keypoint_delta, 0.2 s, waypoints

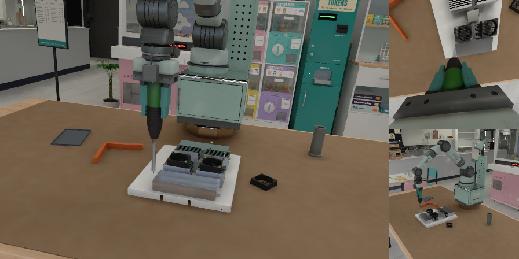R -80 212 722, 0 100 0, 98 0 -21, 37. Camera 428, 2 33 94, 100 -7 0

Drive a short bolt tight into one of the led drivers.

R501503500535500491464500507
